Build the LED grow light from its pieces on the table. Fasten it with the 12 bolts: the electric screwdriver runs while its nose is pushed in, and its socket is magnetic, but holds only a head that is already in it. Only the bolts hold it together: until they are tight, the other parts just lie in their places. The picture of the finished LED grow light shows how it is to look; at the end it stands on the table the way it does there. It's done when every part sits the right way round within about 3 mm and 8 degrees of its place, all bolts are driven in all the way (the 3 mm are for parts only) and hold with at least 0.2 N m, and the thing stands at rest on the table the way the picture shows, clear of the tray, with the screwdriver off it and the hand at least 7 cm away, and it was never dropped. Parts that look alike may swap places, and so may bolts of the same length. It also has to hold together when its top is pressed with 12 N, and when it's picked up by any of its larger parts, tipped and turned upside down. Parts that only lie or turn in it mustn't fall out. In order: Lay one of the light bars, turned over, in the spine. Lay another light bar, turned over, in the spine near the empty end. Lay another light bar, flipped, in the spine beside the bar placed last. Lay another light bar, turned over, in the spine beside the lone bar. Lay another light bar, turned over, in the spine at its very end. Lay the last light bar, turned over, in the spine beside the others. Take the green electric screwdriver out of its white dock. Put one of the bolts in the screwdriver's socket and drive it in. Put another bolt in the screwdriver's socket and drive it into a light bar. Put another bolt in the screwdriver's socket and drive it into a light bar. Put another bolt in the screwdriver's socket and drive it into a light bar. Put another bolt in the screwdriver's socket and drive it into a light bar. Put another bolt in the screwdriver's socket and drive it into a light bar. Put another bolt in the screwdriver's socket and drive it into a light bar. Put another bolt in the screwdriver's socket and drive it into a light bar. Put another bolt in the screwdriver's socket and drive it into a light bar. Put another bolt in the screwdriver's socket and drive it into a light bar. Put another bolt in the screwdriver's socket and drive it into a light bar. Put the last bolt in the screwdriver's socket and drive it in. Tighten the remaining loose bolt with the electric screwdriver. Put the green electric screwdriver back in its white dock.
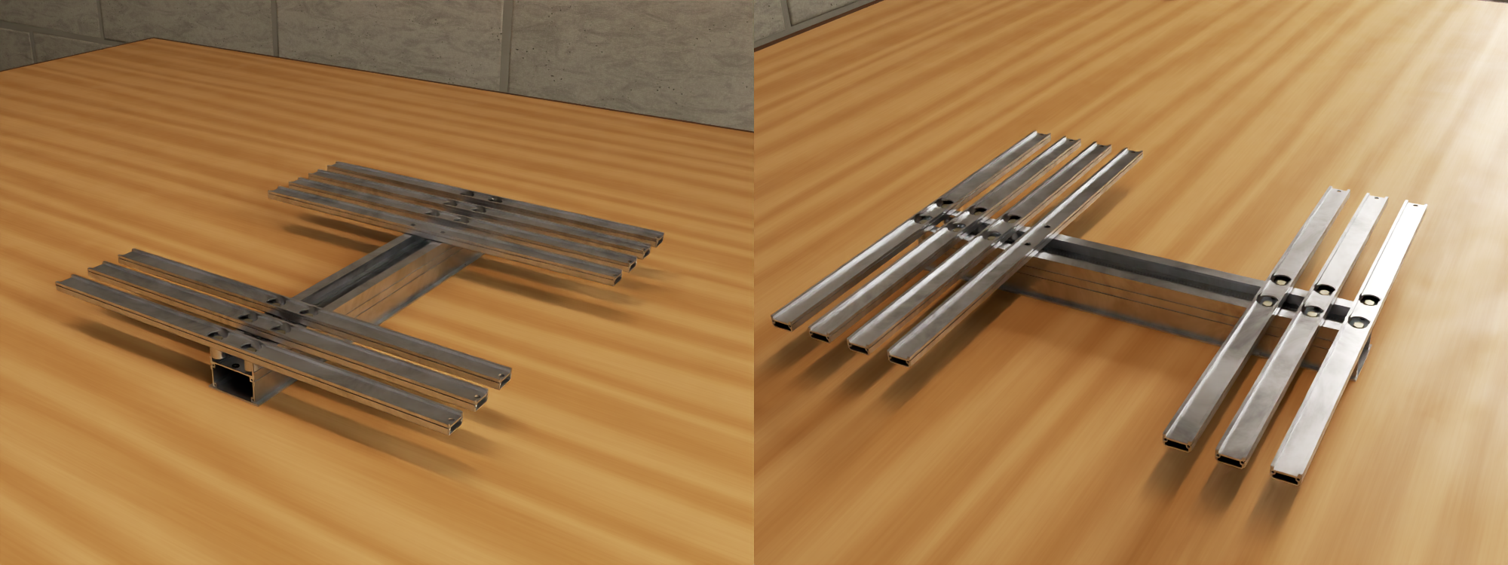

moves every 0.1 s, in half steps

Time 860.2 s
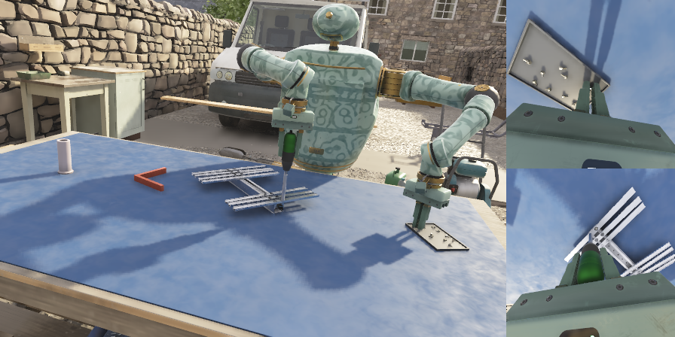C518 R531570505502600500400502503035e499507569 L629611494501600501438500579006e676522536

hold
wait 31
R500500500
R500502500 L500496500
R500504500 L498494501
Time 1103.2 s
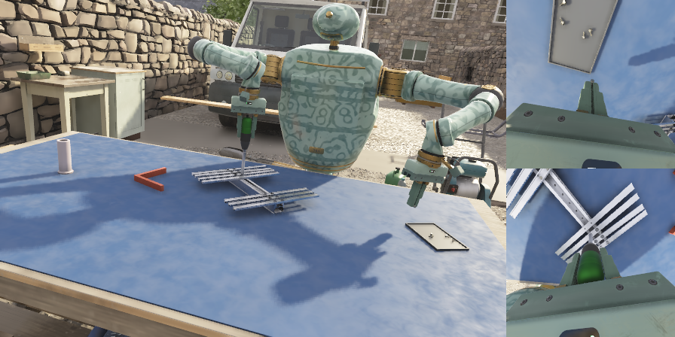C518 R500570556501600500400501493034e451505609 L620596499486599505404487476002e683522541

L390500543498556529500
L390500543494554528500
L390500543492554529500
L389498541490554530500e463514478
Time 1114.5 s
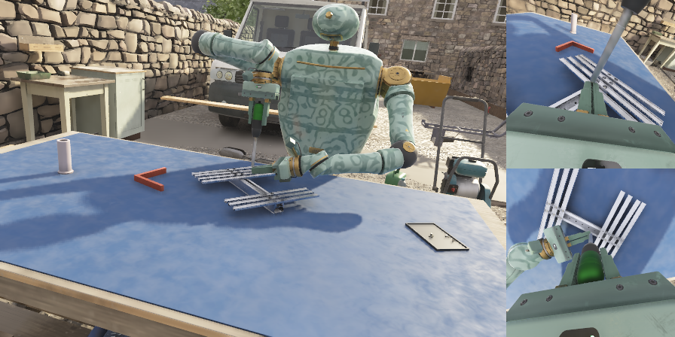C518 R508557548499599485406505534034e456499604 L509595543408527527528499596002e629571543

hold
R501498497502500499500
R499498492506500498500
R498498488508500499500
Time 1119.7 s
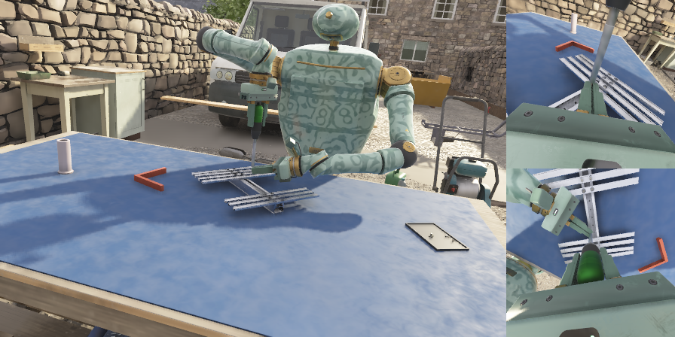C518 R507557542502600501418502442034e461496598 L509595543408527527528499596002e629571543

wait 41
L501498502501500502514
L501498502501500502508
hold
L500500500
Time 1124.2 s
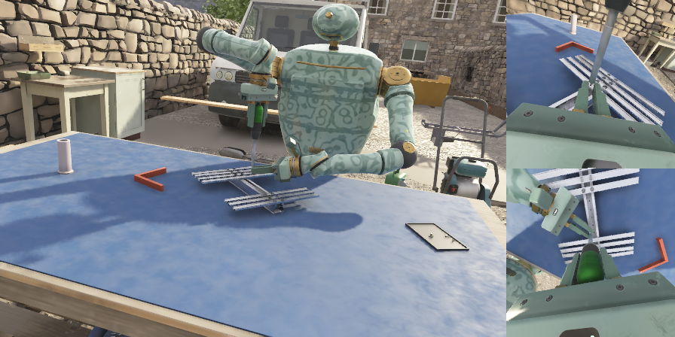C518 R507558542502600501418502442034e461496598 L509595543408527528528499596009e629571543

hold
hold
L503498501
R503492501 L508496499
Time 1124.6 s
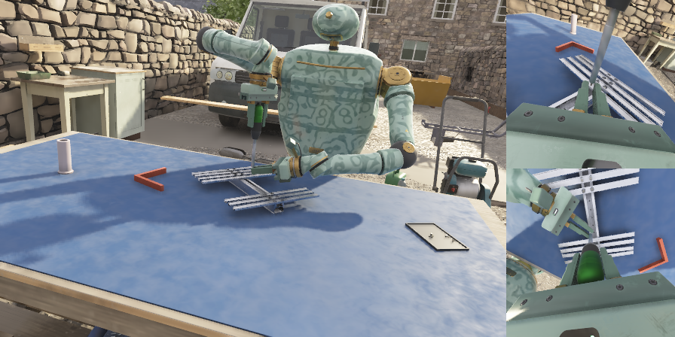C518 R507558542502600501418502442034e461496598 L509595543408526528528499596009e629571543

R501486502 L518494497497500499505
R501480502 L529492493
R493482509 L542492488499500496497
R477494519497500499500 L554496479498500490500
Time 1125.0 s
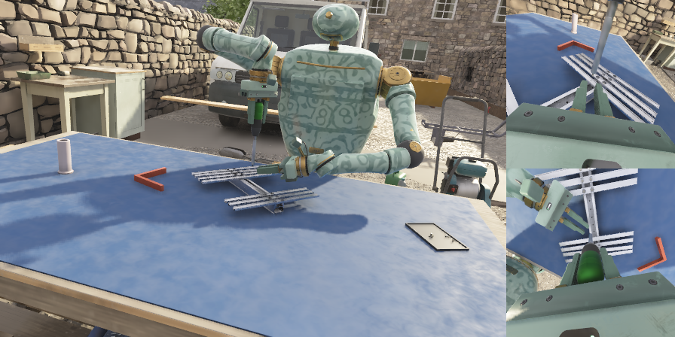C518 R507555543502600501418502442034e460495599 L515594541408528527528499596014e635569542

R461506532495500498500 L568500471496500484500
R448514544494500496500 L584504463493500477500
R446516544496500495500 L597506458492500473500
R457520538499500496500 L606506453491502471500
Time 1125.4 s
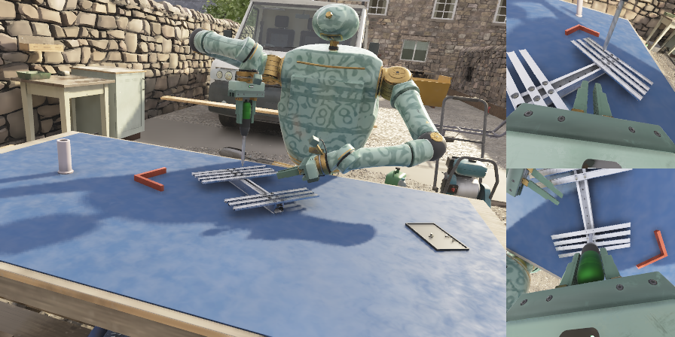C518 R498557550504600497418501442035e452499611 L530594534412541525527499596011e649559536

R471526526499500498500 L609508454492502469500
R485534512e489512517 L608508452491500467500
R495532504 L608506452492500469500
R501520502 L610506451492502469500
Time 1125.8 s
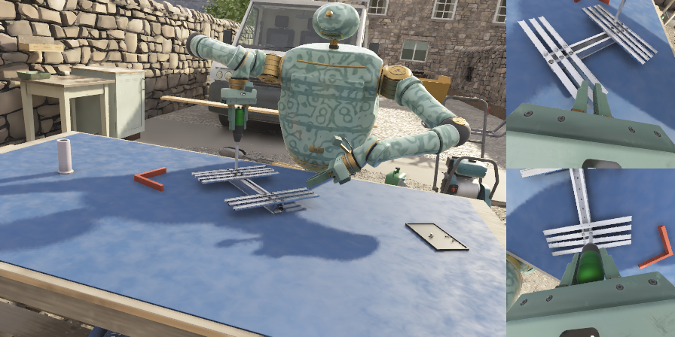C518 R492565554505600496419502442034e449502615 L555596523425563521527500596011e662546535

R503510501 L608510452492502469500
L606506453490502469500
L607506454490502468500
L608506452491500467500
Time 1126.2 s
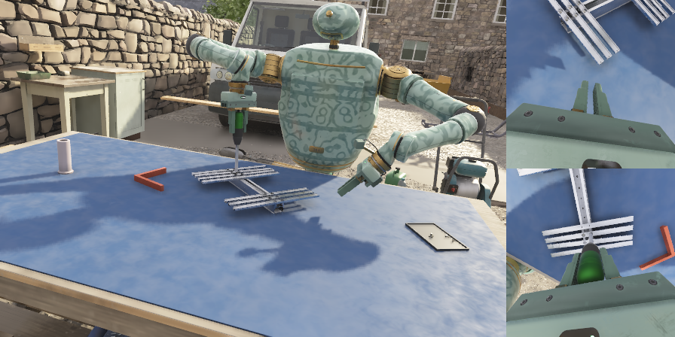C518 R493566554505600496419502442034e449503615 L578597513441579517528500596011e672537536

L610506451492500469500
L610504453492500469500
L612502452490500468500
L612504450490500468500
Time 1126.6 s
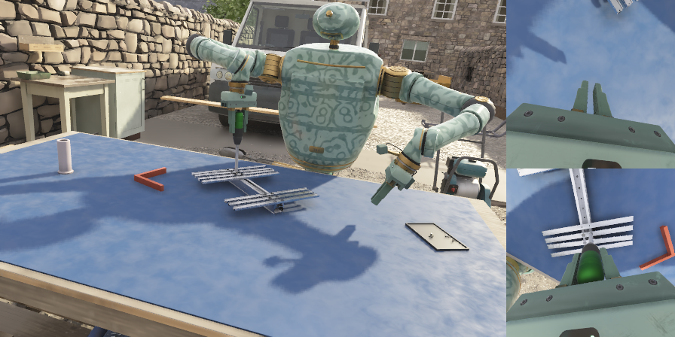C518 R493566554505600496419502442034e449503615 L602598502461591511527500596011e678530539

L611504449491502467500
L613502448491502467500e511472500
L612502450491500467500
L612502450491500467500
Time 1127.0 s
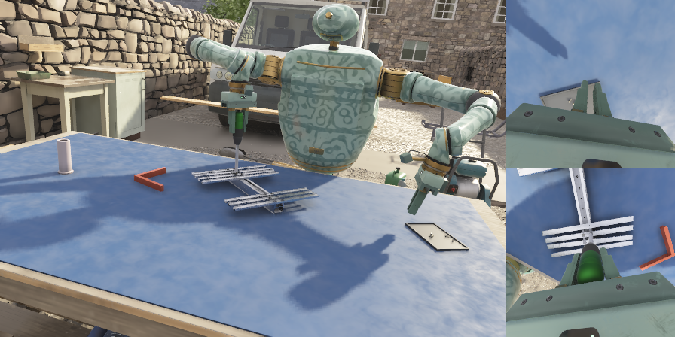C518 R492567554505600496419502442034e449504615 L625599492482598505527500596011e681525540

L602504454491500471500
L583514466493500477500
L558526478495500482500
L530536488
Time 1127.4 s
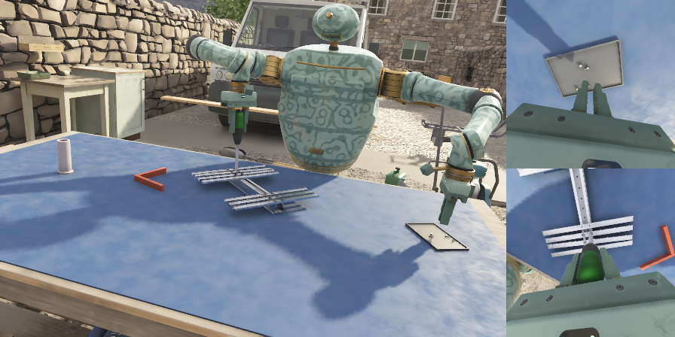C518 R493566554505600496419502442034e449503615 L642602484499600501527500596011e681525540

L511536496498502494500
L504524499
L502512499
hold
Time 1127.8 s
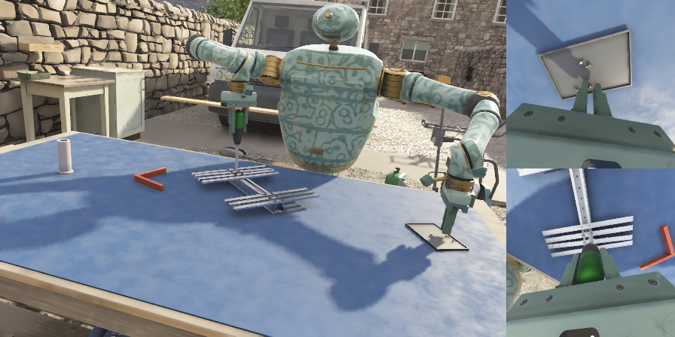C518 R493566554505600496419502442034e449503615 L644608483501600500528500596011e680527539

hold
hold
hold
hold
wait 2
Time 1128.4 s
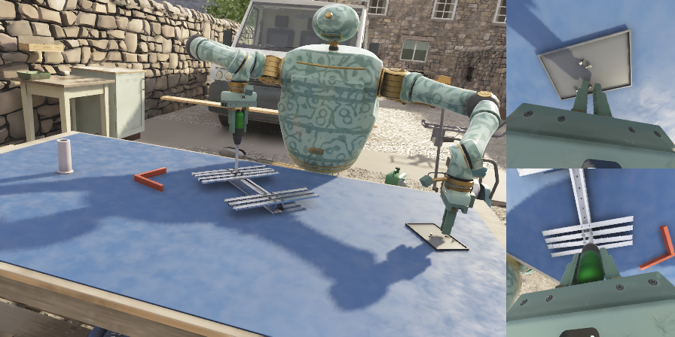C518 R493566554505600496419502442034e449503615 L644608483501600500528500596011e680527539

hold
hold
hold
hold
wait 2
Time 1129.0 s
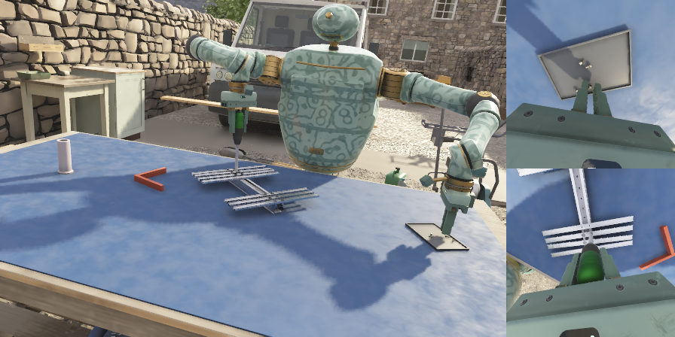C518 R493566554505600496419502442034e449503615 L644608483501600500528500596011e680527539

hold
hold
hold
hold
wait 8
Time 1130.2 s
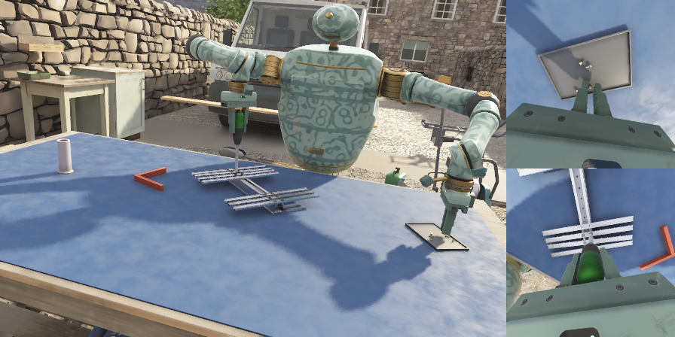C518 R493566554505600496419502442034e449503615 L644608483501600500528500596011e680527539

hold
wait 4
R501498502
R500504500
R500508500 L500502500
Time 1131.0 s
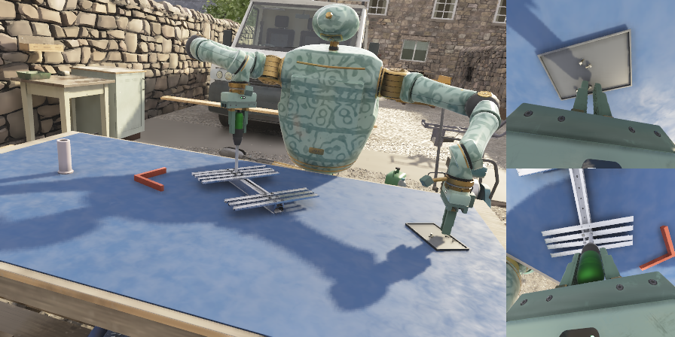C518 R493567554505600496419502442034e449504615 L644608483501600500528500596011e680527539

R500506500 L501506502
R500502500501500502500 L499508503
R500500500e504492494 L501508502
R502500499 L500508500
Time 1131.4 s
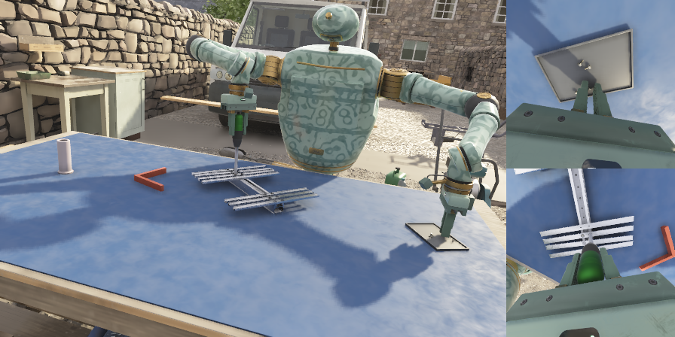C518 R492569554505600497419502442034e449503614 L644610484501600500528500596011e680528539

L500506500
R502498499501500502500
L501500502
R502500499 L501500502500500500503
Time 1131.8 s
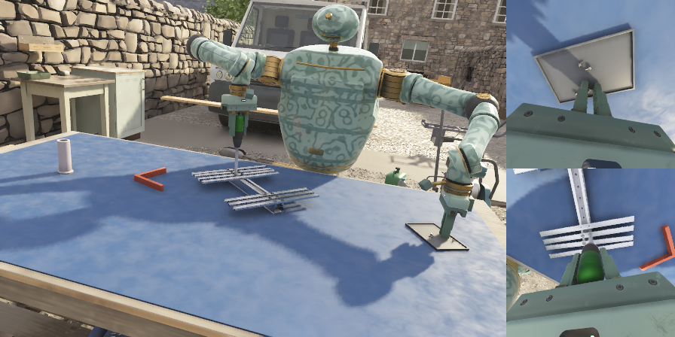C518 R493569554504600498418502442034e449503613 L644611483501600500528500596014e680528539

R502500499
R502500499501500502500 L501498502500500500493
R504498499
R504498500 L500500500500500500494
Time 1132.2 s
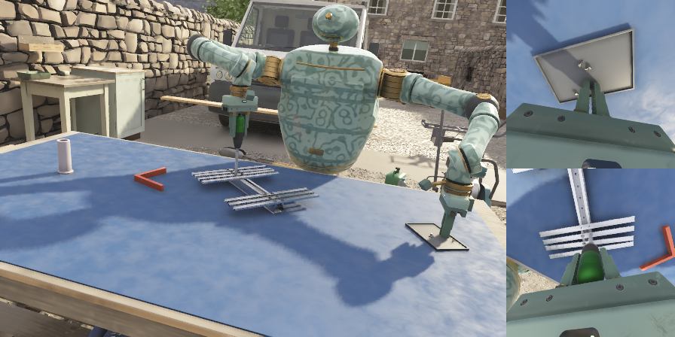C518 R493569553503600499418502442034e450503612 L644611483501600500528500596006e680528539

hold
R501498502500500500500
R498498501
R497498499
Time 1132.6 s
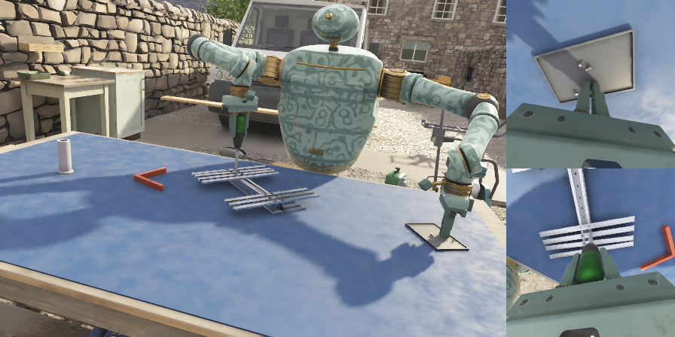C518 R493569553503600499418502442034e450503612 L644611483501600500528500596006e679528539

R499498498
R503498497501500502500
R505498496
R504498499501500502500
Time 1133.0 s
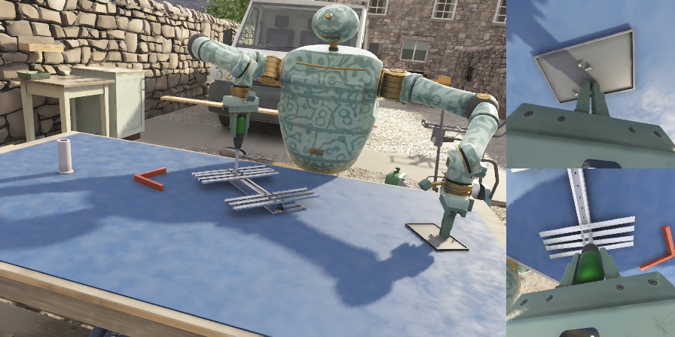C518 R494569553502600500418502442034e451503610 L644611483501600500528500596006e679528539

hold
hold
R500500500500500500500
hold
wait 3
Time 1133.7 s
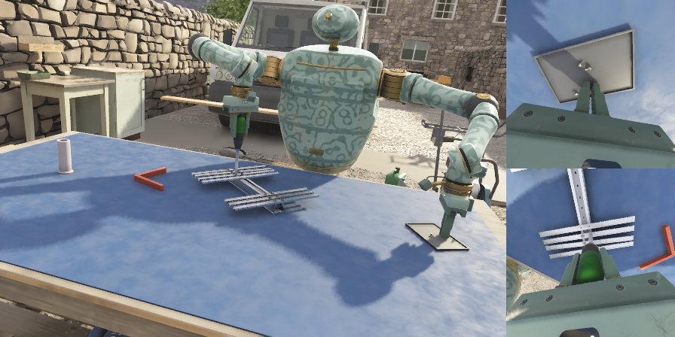C518 R494569553502600501418502442034e451503610 L644611483501600500528500596006e679528539

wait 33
L501498502
R501502502 L500496500
R501504502 L500492500
R501508502 L500486500
R501508502 L498486501498492501500
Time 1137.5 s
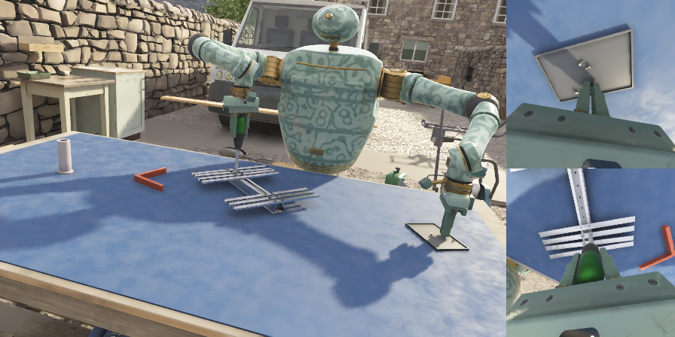C518 R494570553501600500418501442034e451503610 L644609484501600500528500596006e680528539

R500508500 L494490500500480500500
L488496502500466500500
L484498502500452500500e492498497
L484500502500450500500
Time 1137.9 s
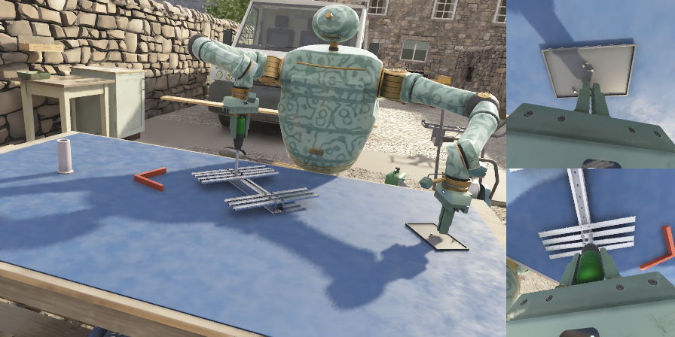C518 R494570553502600501418502442034e451503610 L641608484501600500504500600006e679527539

L486502503500462500500
L493508503500478500500
L496510501500490500500
L498510501
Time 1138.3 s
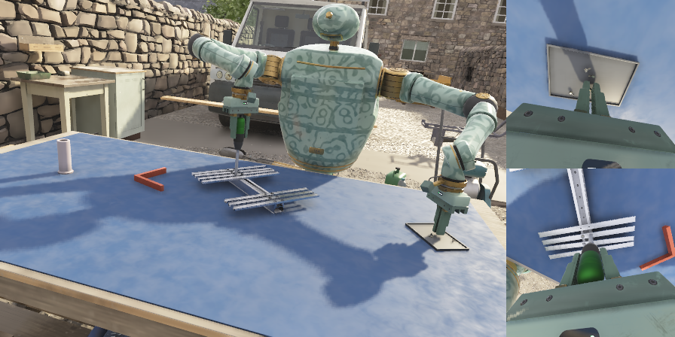C518 R494570553501600501418502442034e451502610 L639610484501600500484500599006e678528538

R501506502 L500508500
L500504500
hold
L500500500500500500515
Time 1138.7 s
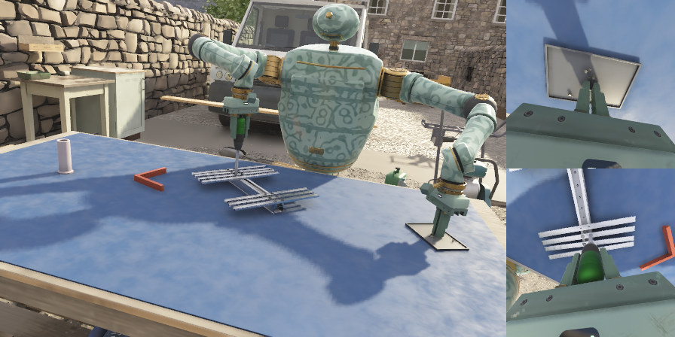C518 R494570553501600500418501442034e451502610 L639611484501600500484500599006e678529538

L500500500500500500507
R500506500
hold
hold
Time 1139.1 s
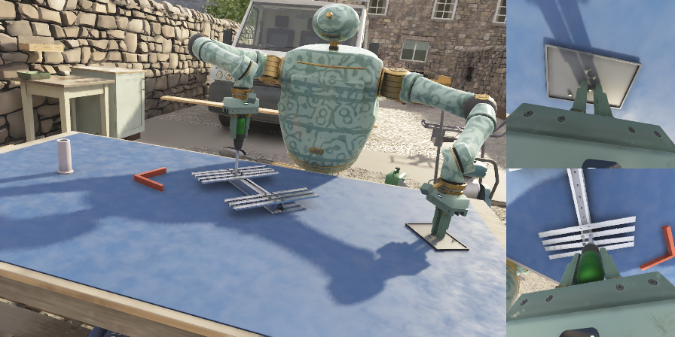C518 R494571553501600501418501442034e451503609 L639611484501600500484500599013e678529538

hold
R501506502
L503498501500504500500
L506498500500510500500
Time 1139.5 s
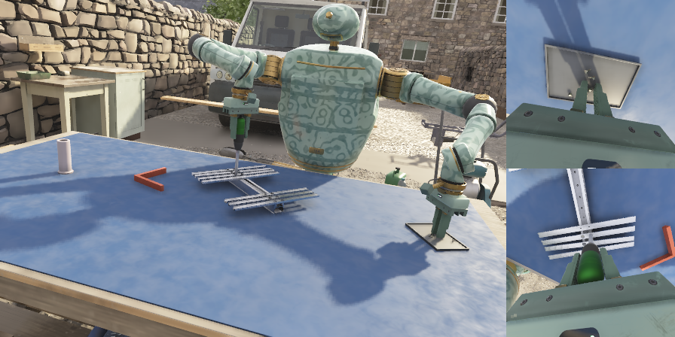C518 R494571553501600500418501442034e451503610 L639611484501600500485500599013e678529538

R500506500 L511498500500520500500
L515498501500526500500
L518500502500528500500
L517502500500524500500
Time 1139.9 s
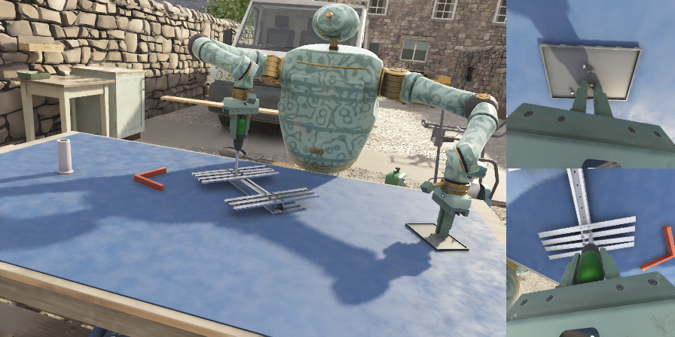C518 R494571553501600501419501442034e451503609 L643611484501600500503500600013e679528539

L510500498500514500500
L504500500500506500500
hold
hold
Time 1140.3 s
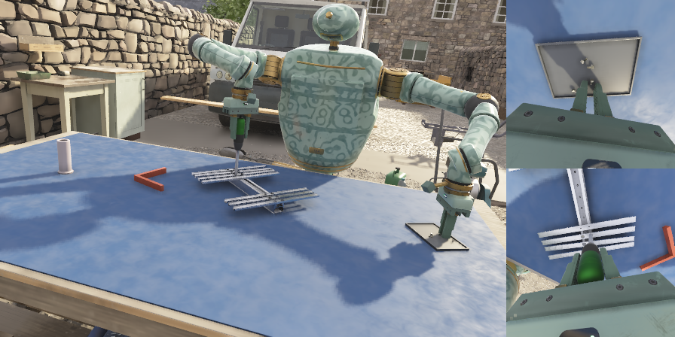C518 R494571553501600501418501442034e451503609 L644611484501600500510500600013e680528539

hold
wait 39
L498500501500502500495
hold
hold
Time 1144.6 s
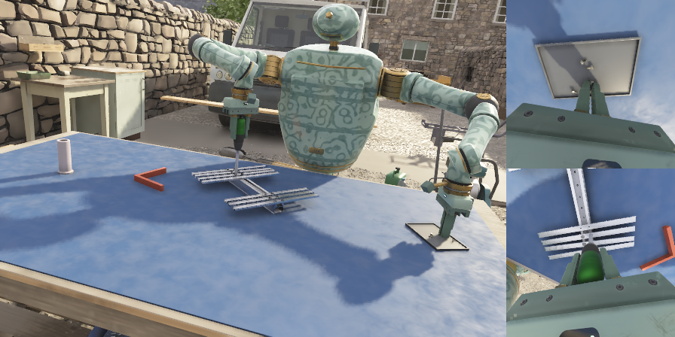C518 R494571553501600501418501442034e451503609 L644611484501600500510500599006e680528539

L500498500
hold
hold
L500500500500498500494
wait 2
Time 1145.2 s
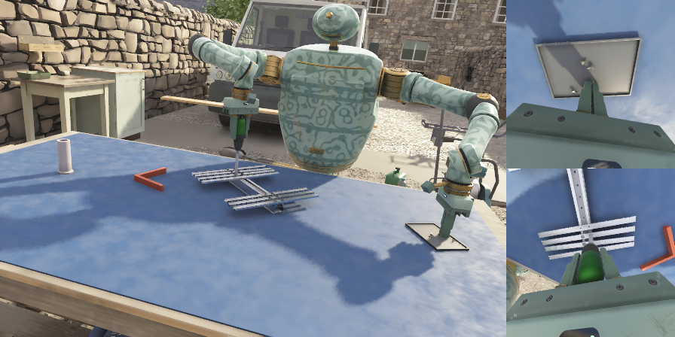C518 R494571553501600501418501442034e451503609 L644611484501600500510500600002e680528539

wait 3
L500498500
L500494500
L500486500
L498466501
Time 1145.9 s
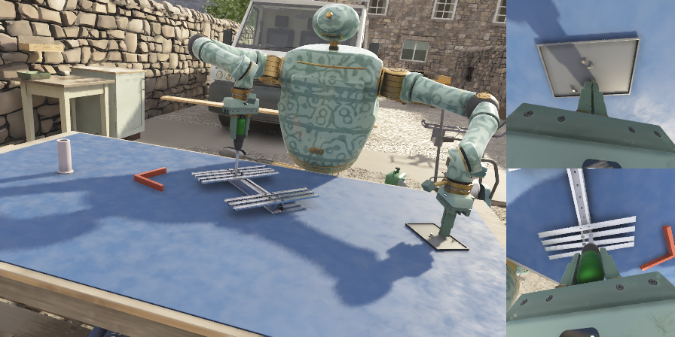C518 R494571553501600501418501442034e451503609 L644610484501600500510500600002e680528539

L494448502501502502500
L478442509501502504500
L455446515503502507500
L426464524504502511500
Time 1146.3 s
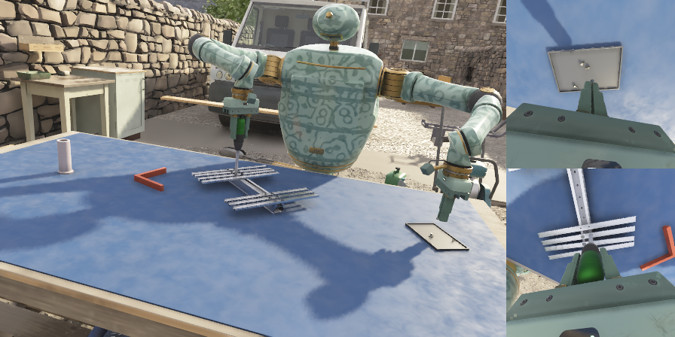C518 R494571553501600501418501442034e451503609 L641600485499600500511500599002e682524540

L403482531504504516500
L393494535505504518500
L390498538505504519500
L390500538505504518500e467508481
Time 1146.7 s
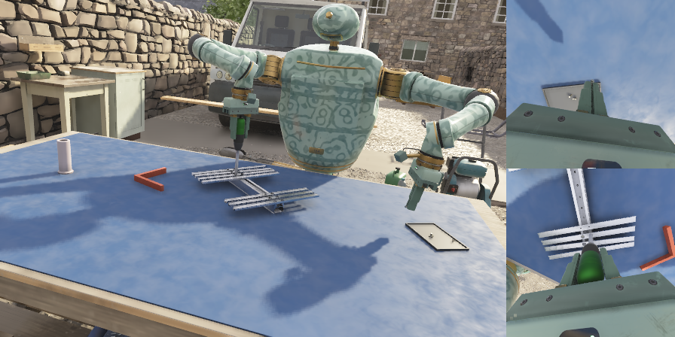C518 R494571553501600501418501442034e451503609 L617596493486599504514498599002e677525537

L390500538505504518500
L390498538505504519500
L389500539505504519500
L390500538503504518500
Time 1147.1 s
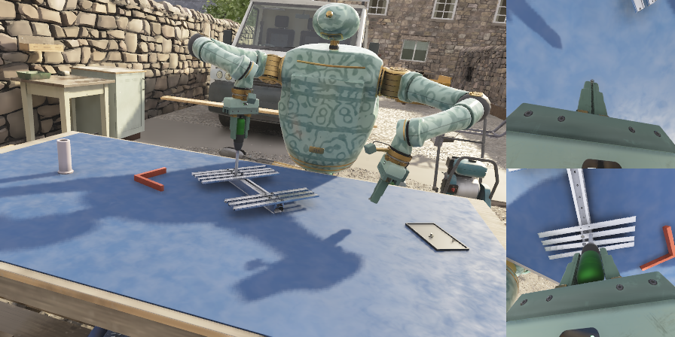C518 R494571553501600501418501442034e451502609 L594596501474596508517496598002e668528532

L391500540503504518500
L390500543503502520500
L391500540503502520500
L390500538503504520500
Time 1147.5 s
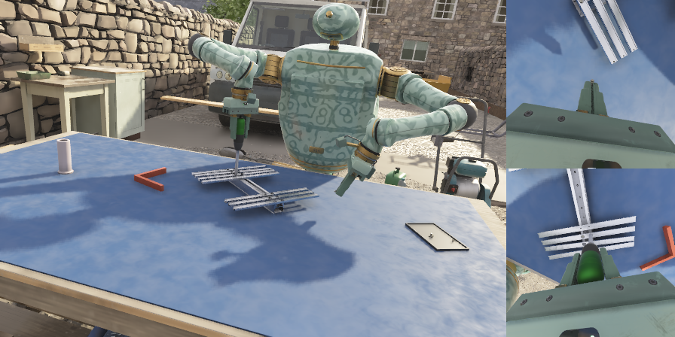C518 R494571553501600501418501442034e451502609 L573596509463592511519496598002e657534529

L390498536503504518500
L389498534503504518500
L390498532503502520500e433524494
L391500534502502521500
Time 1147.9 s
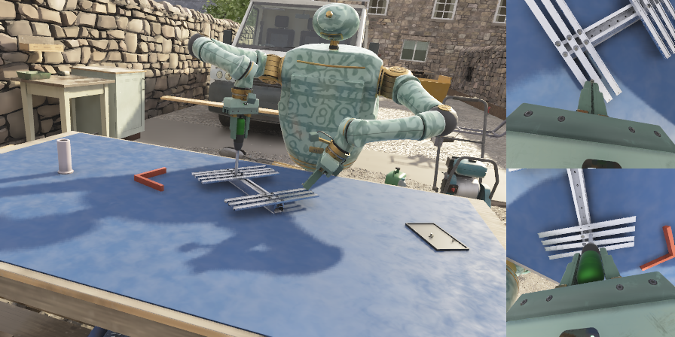C518 R494571553501600501418501442034e451502609 L546596517450585515523496597002e643539527

L392500536501502519500
L390498538501502519500
L392498537501502519500
L397500533503502518500
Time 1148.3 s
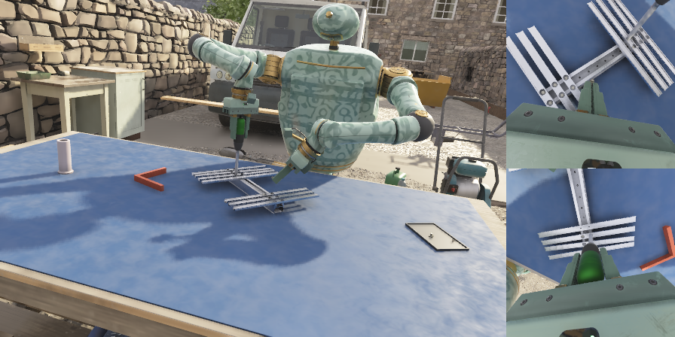C518 R494571553501600501418502442034e451503609 L526596524441579518526498597002e627545528

L406504530502502516500
L431514522501502513500
L456526513499500509500
R501506502 L480532503
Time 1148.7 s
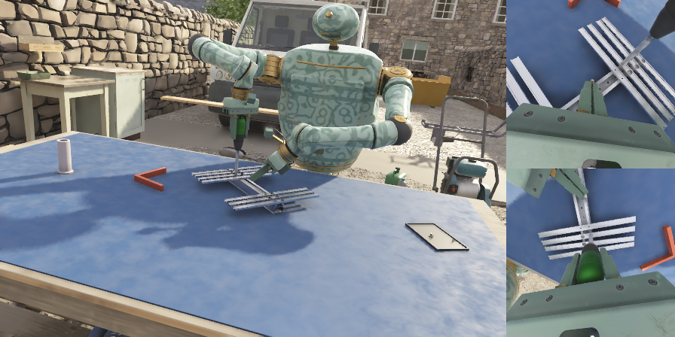C518 R494571553502600501418502442034e451503609 L508599531433572520528499596002e615550533

L494530500
L499522498
L500510500
L500504500
